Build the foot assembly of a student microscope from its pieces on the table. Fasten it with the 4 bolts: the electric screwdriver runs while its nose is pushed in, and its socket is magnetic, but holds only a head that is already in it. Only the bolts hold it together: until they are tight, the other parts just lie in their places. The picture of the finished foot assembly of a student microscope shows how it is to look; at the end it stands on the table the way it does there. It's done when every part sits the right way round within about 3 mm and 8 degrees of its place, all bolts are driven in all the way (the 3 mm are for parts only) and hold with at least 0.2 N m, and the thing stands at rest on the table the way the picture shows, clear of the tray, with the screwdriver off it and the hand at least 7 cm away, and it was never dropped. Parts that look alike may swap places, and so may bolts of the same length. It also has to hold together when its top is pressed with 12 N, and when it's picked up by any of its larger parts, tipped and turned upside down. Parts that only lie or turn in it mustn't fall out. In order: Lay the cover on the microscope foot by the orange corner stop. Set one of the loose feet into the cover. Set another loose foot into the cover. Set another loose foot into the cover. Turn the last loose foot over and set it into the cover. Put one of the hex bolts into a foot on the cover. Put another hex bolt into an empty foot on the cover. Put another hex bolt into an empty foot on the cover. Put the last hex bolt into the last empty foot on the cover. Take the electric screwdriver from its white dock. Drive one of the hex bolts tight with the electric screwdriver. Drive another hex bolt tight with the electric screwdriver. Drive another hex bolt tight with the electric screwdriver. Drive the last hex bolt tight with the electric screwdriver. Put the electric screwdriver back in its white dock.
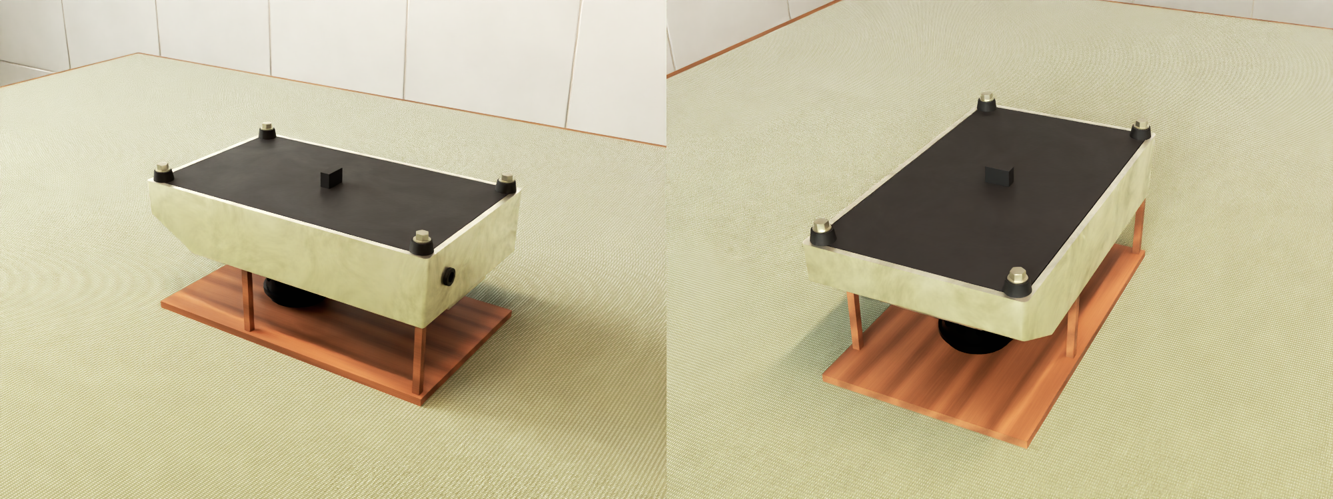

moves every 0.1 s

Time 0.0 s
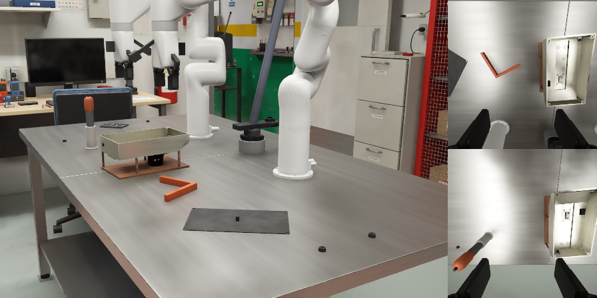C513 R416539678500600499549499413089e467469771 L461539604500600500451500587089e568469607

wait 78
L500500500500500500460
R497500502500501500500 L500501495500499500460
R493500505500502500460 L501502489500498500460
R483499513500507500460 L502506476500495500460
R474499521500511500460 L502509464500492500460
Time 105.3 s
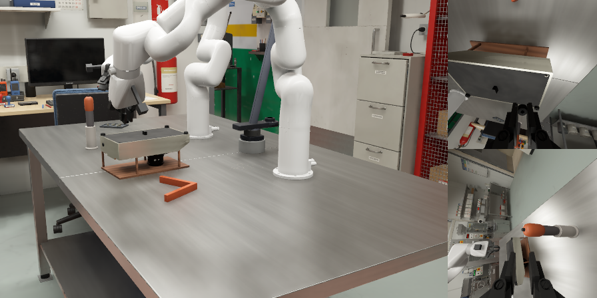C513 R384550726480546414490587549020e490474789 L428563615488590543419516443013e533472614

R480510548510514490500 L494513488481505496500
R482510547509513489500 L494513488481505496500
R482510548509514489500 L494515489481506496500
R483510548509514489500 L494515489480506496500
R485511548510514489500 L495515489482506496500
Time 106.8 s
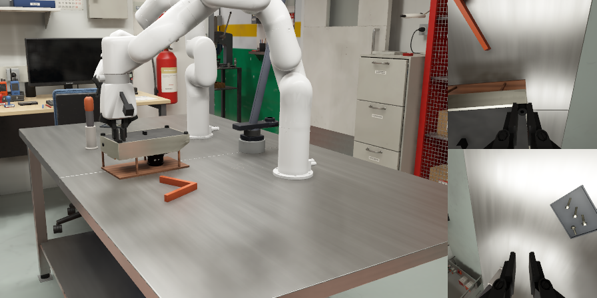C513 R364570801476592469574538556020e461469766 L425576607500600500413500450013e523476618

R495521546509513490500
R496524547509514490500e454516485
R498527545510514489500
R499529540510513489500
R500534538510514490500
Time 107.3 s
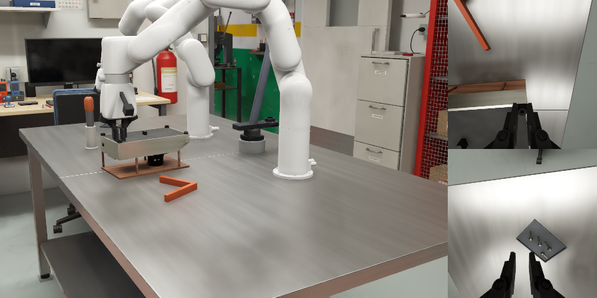C513 R363583824490599489591514540020e438478760 L424576607500600500413500450013e523476618

R501537530509513491500
R501537520507511492500
R500531511505508494500
R500522504503504497500
R499511501502501499500
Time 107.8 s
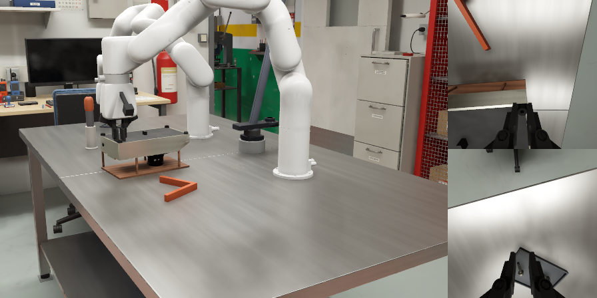C513 R363599832500600499596501527020e423490759 L424576607500600500413500450013e523476618

hold
R500502499
hold
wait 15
L499501500500501500500
hold
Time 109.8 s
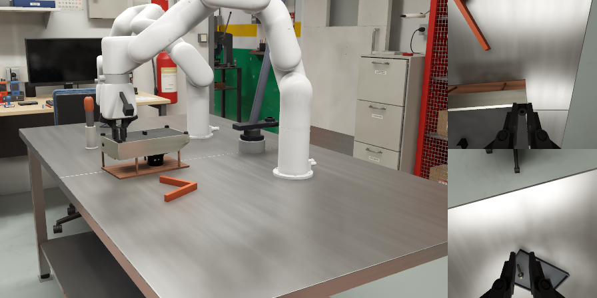C513 R363599832500600499596500527020e423490758 L424576607500600500413500451013e523476618

L500502500500500500514
L500501500500500500512
hold
hold
hold
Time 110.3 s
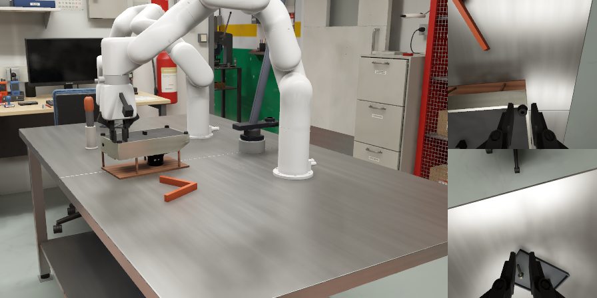C513 R363599832500600499596500527020e423490758 L424576607500600500413500451025e523476618

hold
hold
hold
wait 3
Le501500490
hold
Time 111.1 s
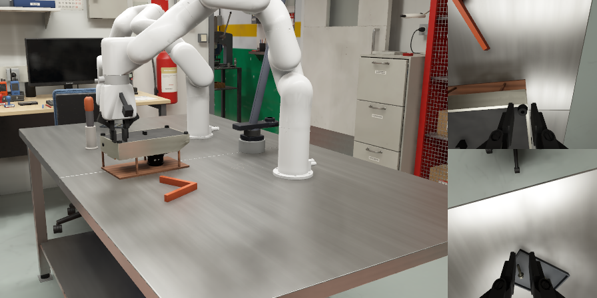C513 R363599832500600499596500527020e423490758 L424577607500600500413500451025e523476617

hold
L500500502500500500500
hold
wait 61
R500499500 L500499500
R500495500 L500495500
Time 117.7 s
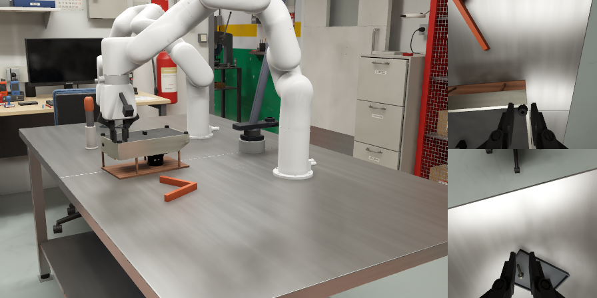C513 R363599832500600499596500527020e423490758 L424576607500600500413500451025e523476616

R501490499499499500496 L501489499
R504489494496497498500 L505481495
R508492490493494495500 L511476488
R510496487490491493506 L520473478
R511499487488489492500 L529475470
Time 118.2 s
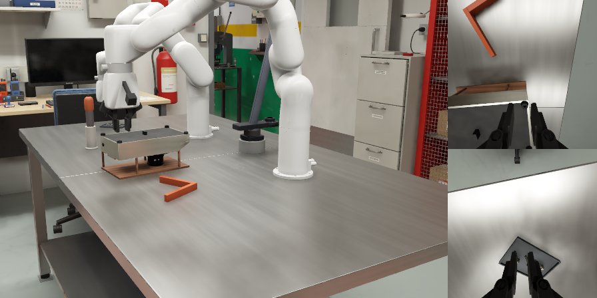C513 R366595828506599491594498535016e424488760 L429567602500600500413500451025e530473615

R512500487487489492500 L534479466
R512500487486489492500 L534480466
R513500487486488492500 L536482464
R512502486486488492500 L536483463
R512502486487488491500 L537484464
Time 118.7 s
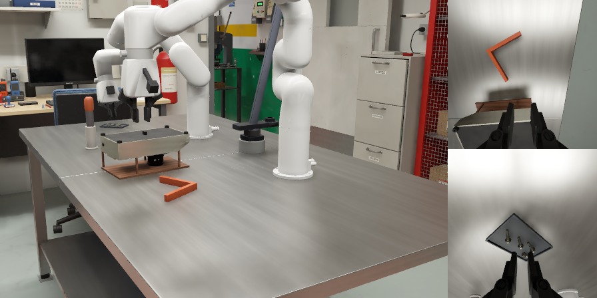C513 R372596821524593472584495555016e421492766 L447556584500600500413500451025e546468614

R512501488487489491500 L536485466
R511502487486489492500 L536485464
R512503488487489492500 L536486463
R512504488488490493500 L536487462
R509505488490491494500 L537488462
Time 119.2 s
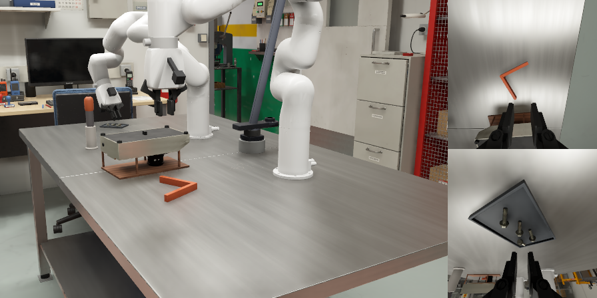C513 R378597814543580459570499571016e417498772 L466549565500600500413500451025e559467615

R507506495 L536488465
R503506496498498498500 L536488464
L537488463
R500502500 L536488465
L533488467
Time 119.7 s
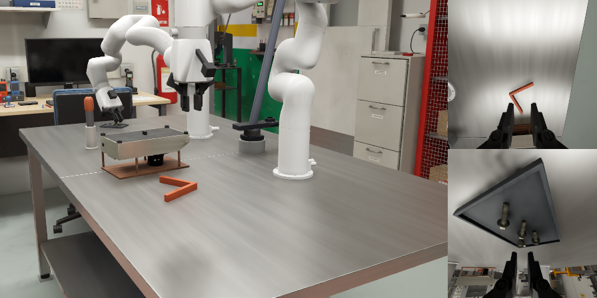C513 R380599813548577457567499574016e415501773 L485543547500600500413500451025e565468616

L527490473
L519493481
L512495488
L504497496
hold
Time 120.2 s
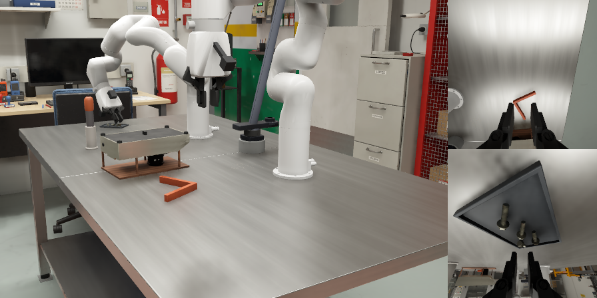C513 R380599813548577457567499574016e415501773 L494539538500600500413500451025e566468616

hold
hold
hold
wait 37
R499499500499499500500
R498497501499498501500
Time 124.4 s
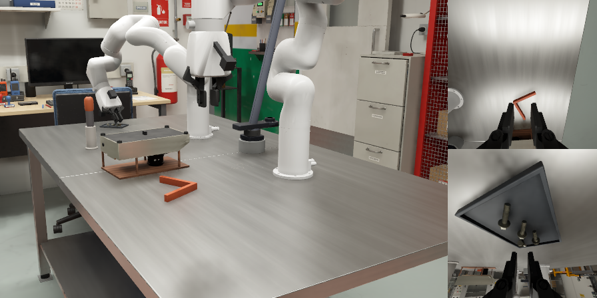C513 R379599813548577457567500575016e415501773 L493539538500600500413500451025e566468616

R498496502497494502500
R498496502495489503500
R498499501494485504500
R499500501493483505500e498503498
R500500502493483505500
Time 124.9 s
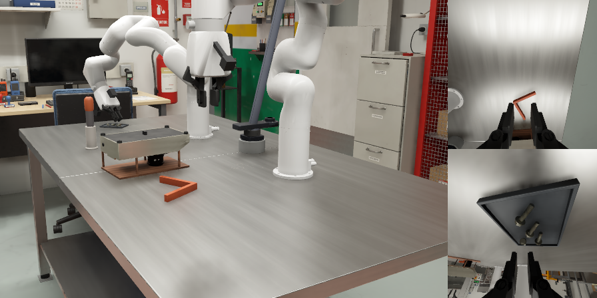C513 R379598814552576461548512587016e415502774 L493539538500600500413500451025e566468616

R500499501493483504500
R499499500493483505500
R499500501493483505500
R500500501493483505500
R499500501493482505500
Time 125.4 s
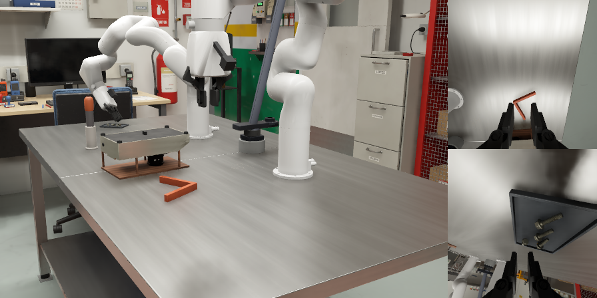C513 R378597814556576468517527595016e415501773 L493539538500600500413500451025e566468616

R499499501493483505500
R500500501493483504500
R500500501493483504500
R499500500493483505500
R499500501493483505500
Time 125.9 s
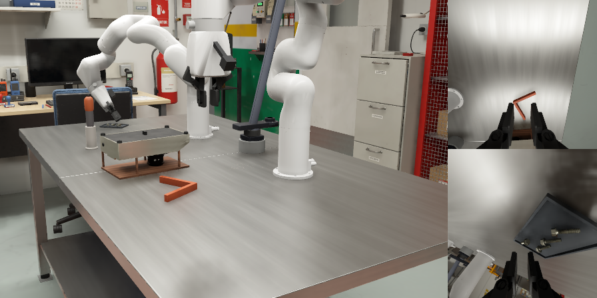C513 R378597814558578476485539591016e416499773 L493539538500600500413500451025e566468616

R499500500493482505500
R499500501493483505500
R499499501493482505500
R500500501493483505500
R499500500493483505500
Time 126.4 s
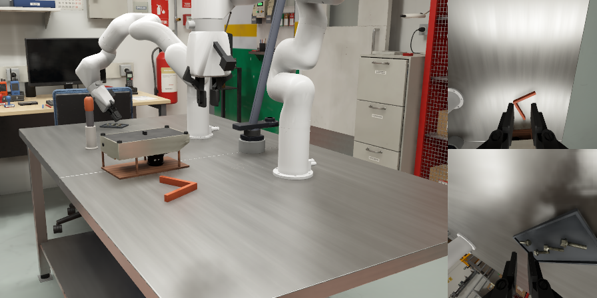C513 R378597815557580484455547576016e418496772 L493539538500600500413500451025e566468616

R498500501493483505500
R499500501493482505500
R500500501493483505500
R499499501493483505500
R499500501493483505500
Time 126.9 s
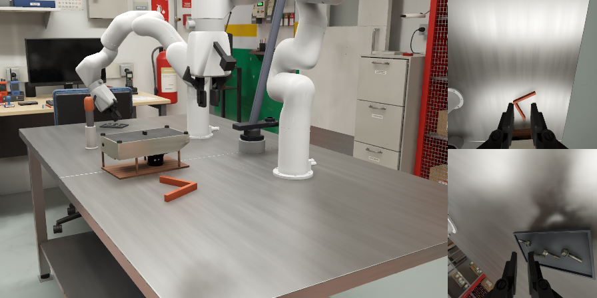C513 R377597815554584491431550551016e422492772 L493539538500600500413500451025e566468616

R498501500493483505500
R498501500493483505500
R499500501493483505500
R499500501493483505500
R499500501493483505500
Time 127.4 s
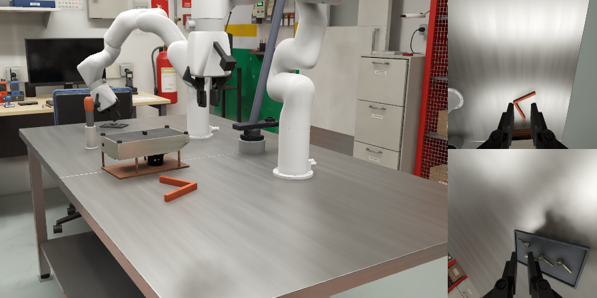C513 R376597816548587496415548521016e425489772 L493539538500600500413500451025e566468616

R499500500493483505500
R499500500492482506500
R499500501493483506500
R500500502493483505500
R498500499493482505500
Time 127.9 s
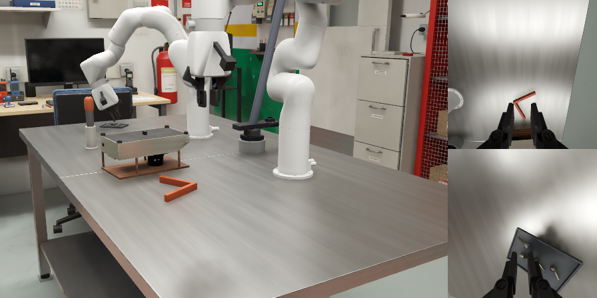C513 R376598816541591498410540486016e430485773 L493539538500600500413500451025e566468616

R498500501493483505500
R499500500493483505500
R499500499492483505500
R499499501493483505500
R499501501493483505500
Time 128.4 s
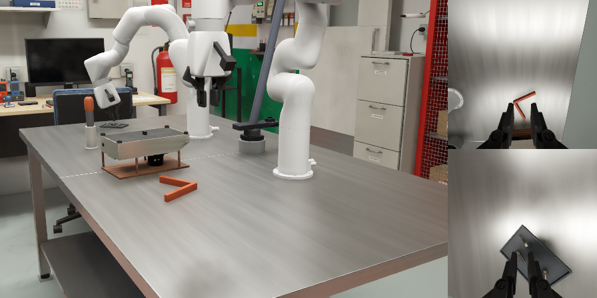C513 R375598816533594498416529455016e434482775 L493539538500600500413500451025e566468616

R498501499493483505500
R498501502493484505500
R497503501495488504500
R497504500497493502500
R498503500
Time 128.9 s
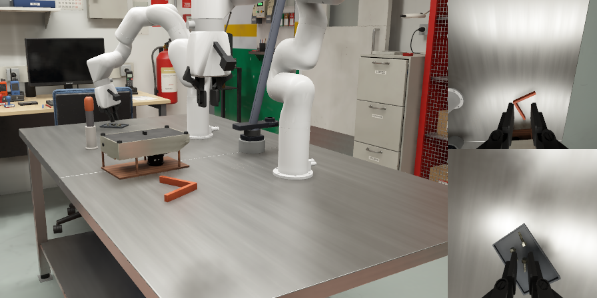C513 R374599816528596496426519435016e435481776 L493539538500600500413500451025e566468616

R499502501
hold
hold
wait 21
R499502500499501500500
R499503501499502500500
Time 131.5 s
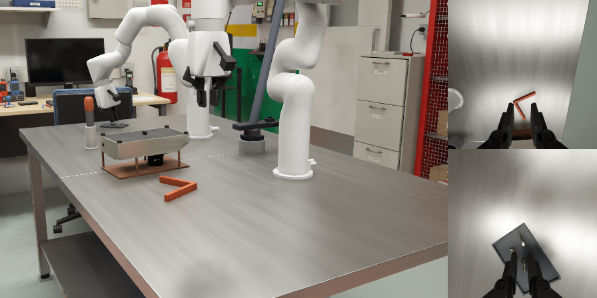C513 R374599816528596495426519436016e435482777 L493539538500600500413500451025e566468616

R500505501
R499506500
R499507500
R500506500
R500504500
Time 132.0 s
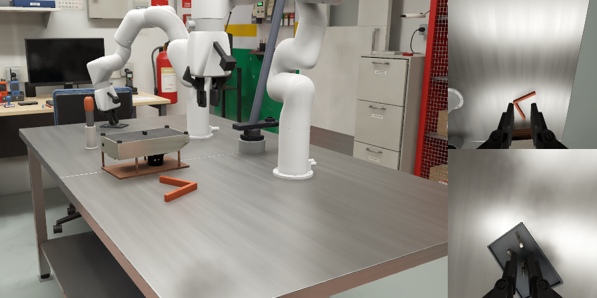C513 R373602817528596495425518437016e433483777 L493539538500600500413500451025e566468616

hold
R501502499
R500501500500500500491
hold
hold
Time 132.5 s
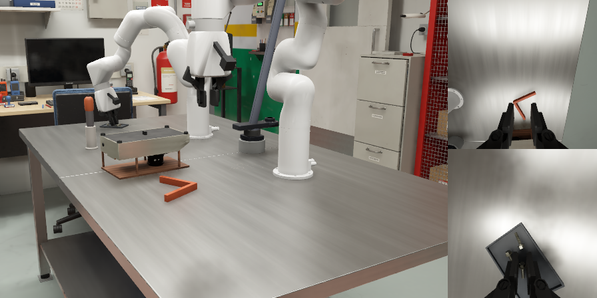C513 R374603816528596494425518437012e433483777 L493539538500600500413500451025e566468616

hold
hold
hold
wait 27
R500499500
R500495500
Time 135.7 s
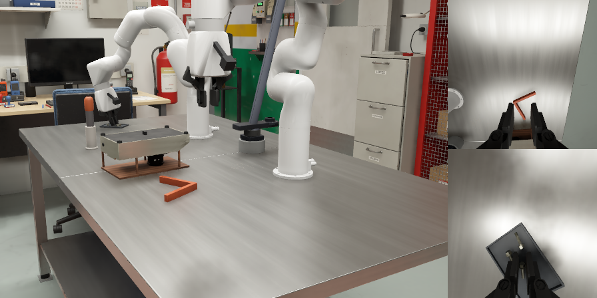C513 R374603816528596494425518437011e433483777 L493539538500600500413500451025e566468616

R500489499
R502478497499500499500
R506468492497500498500
R510462481495500497500
R517464469493500495500
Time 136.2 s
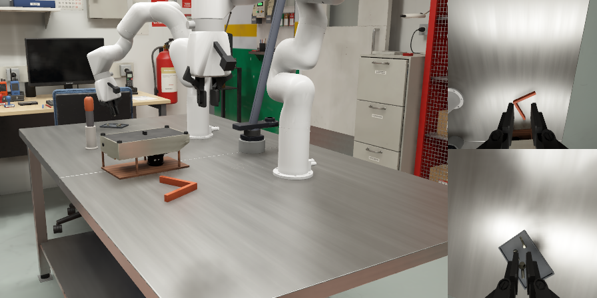C513 R377589811531595490425517436011e439479775 L493539538500600500413500451025e566468616

R522470459492500494500
R522474457492501494500
R524480454492501494500
R525482451492501494500
R526483451492500494500
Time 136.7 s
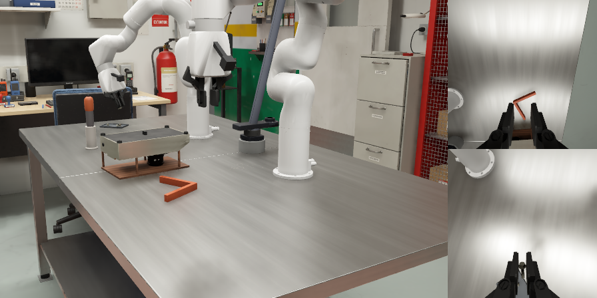C513 R389577788539589478426516434011e452472769 L493539538500600500413500451025e566468616

R526485452492500494500
R526487451492501494500
R525488452492501494500
R526489452491501494500
R525489451492500495500
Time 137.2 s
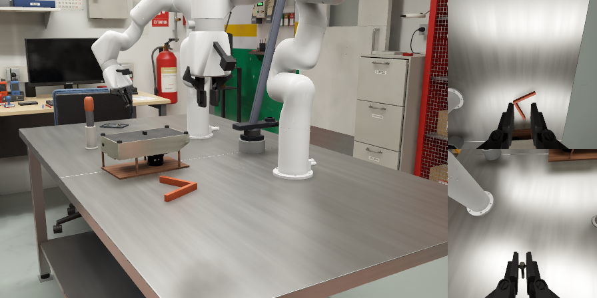C513 R402571763547581465427514433011e463469765 L493539538500600500413500451025e566468616

R525491451492500495500
R525492450492501495500
R526493451492501495500
R526493452492501494500
R527494451492501494500
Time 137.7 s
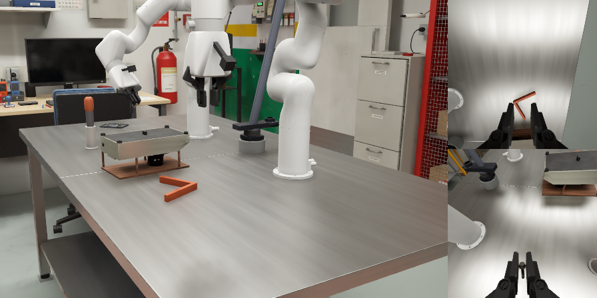C513 R416567738554571455428512432011e472467761 L493539538500600500413500451025e566468616

R526495451492501495500
R526495451492501495500
R526495451492501495500
R525495451492501495500e510500494
R525496451492501495500
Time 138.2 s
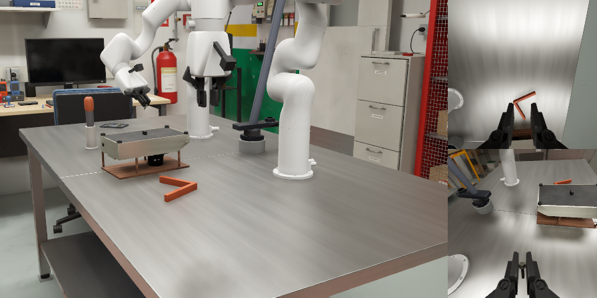C513 R429564712559560446428509431011e479467759 L493539538500600500413500451025e566468616

R525498452491501495500
R526498452491501495500
R526499451492501495500
R526500451492502495500
R526501451492502495500
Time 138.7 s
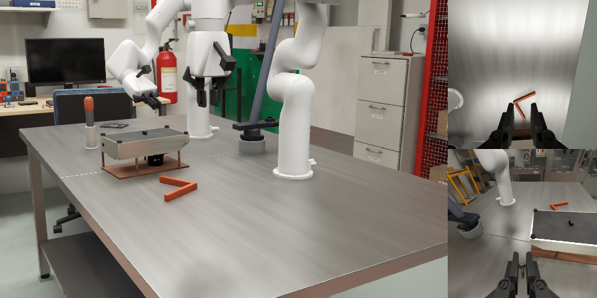C513 R442563687564546438428506430011e479467758 L493539538500600500413500451025e566468616

R526503451492502495500
R524505455493501496500
R521507461494501496500
R513509474495502497500
R508511484
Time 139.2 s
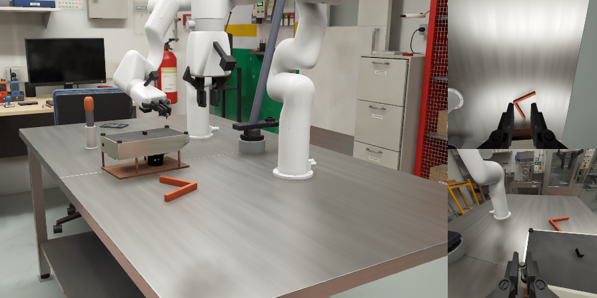C513 R453567669566535433428504431011e471468754 L493539538500600500413500451025e566468616

R502510493
R501507497
hold
hold
hold
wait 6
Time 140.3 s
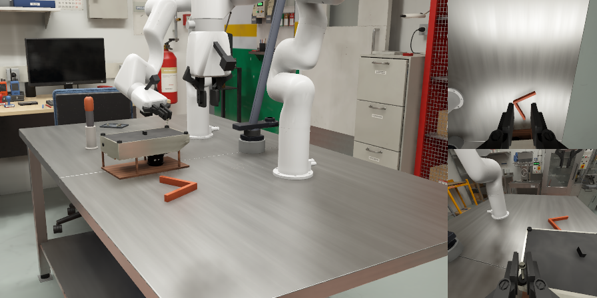C513 R453569667566534433428504431011e468468753 L493539538500600500413500451025e566468616

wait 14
R500501500
R500502501
R500504501
hold
R500502500
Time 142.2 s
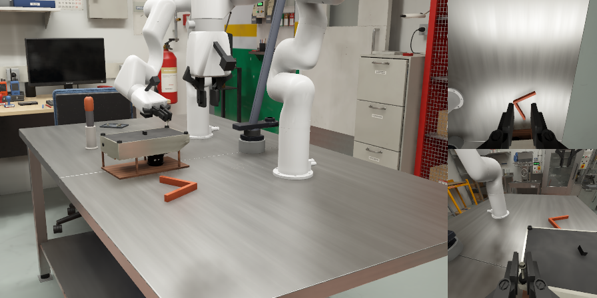C513 R453570668566534433428504431011e467468753 L493539538500600500413500451025e566468616

R500501499
hold
R501501499
R501501499499499500500
R501501500497499498500
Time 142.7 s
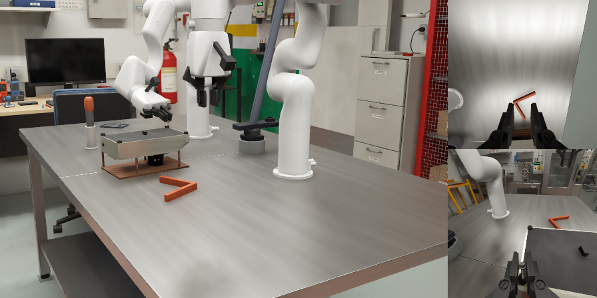C513 R454571667566534433428503430011e466469753 L493539538500600500413500451025e566468616

R499500501495500495500
R498501502492501492500
R497501502490500490500
R497502503488500488500
R496501504488500488500
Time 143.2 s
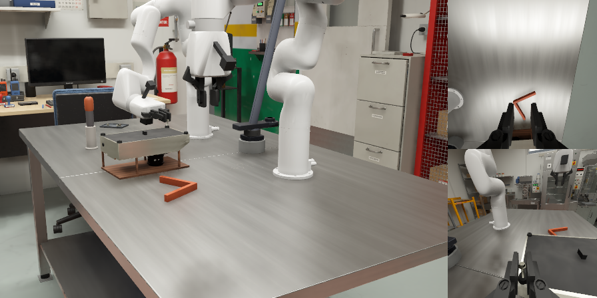C513 R452571668570512429428503430011e452472750 L493539538500600500413500451025e566468616

R496502504487500487500
R495502503488500488500
hold
R500500501498500498500
hold
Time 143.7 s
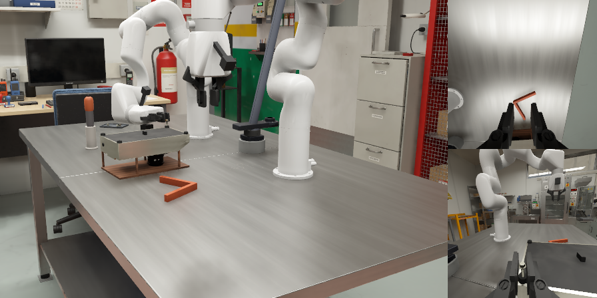C513 R451572670570493429429503430011e437480749 L493539538500600500413500451025e566468616

hold
Re502500496
hold
hold
R499500500
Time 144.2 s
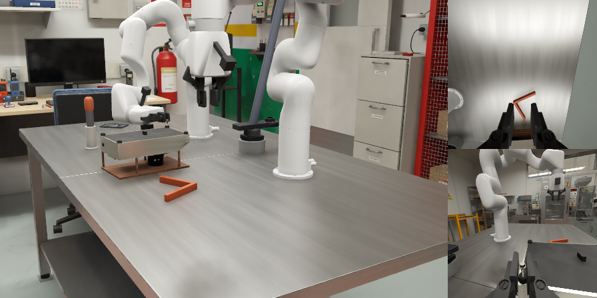C513 R451572670570493429429504430011e437480748 L493539538500600500413500451025e566468616

hold
hold
hold
hold
hold
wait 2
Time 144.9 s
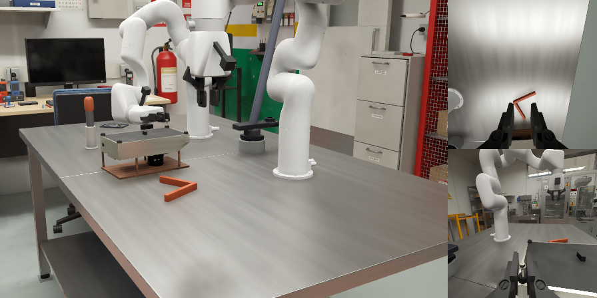C513 R451572670570493429429504430011e437480748 L493539538500600500413500451025e566468616

hold
hold
hold
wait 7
R499501499
hold
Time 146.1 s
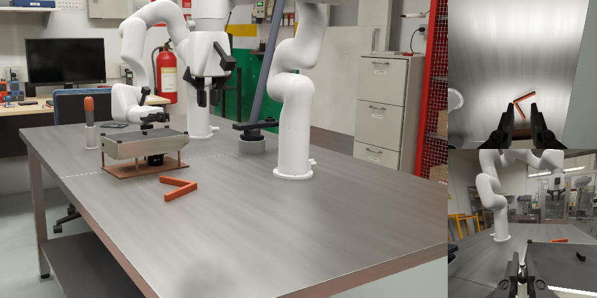C513 R451572669570493429429504430011e437480748 L493539538500600500413500451025e566468616

R499502500
hold
R500502500
R500502500
R500502500
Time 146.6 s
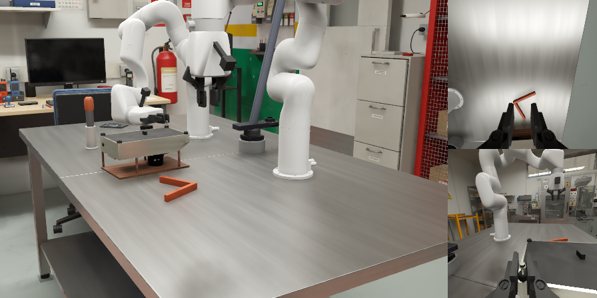C513 R451573670570493429429504430011e436481747 L493539538500600500413500451025e566468616

hold
R500501500
hold
hold
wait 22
R500502500
